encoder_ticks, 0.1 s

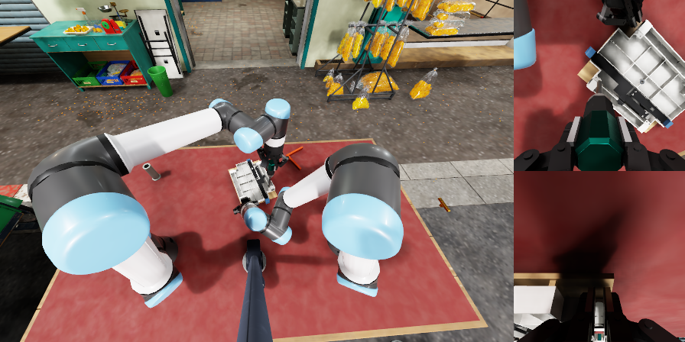R joints 63 24 136 187 115 39, 259 37 33, 55 18 -81, -31 95 0, 8. L joints 48 14 89 101 90 18, 349 -97 247, -2 0 -100, 50 87 -1, 33. Camera -89 -5 852, 56 -4 -83, -6 -100 0
2759,2324,3592,4173,3352,2486,8,2590,2204,3061,3199,3070,2250,33

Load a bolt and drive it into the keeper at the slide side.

2758,2332,3590,4175,3352,2485,9,2587,2211,3049,3193,3070,2248,0
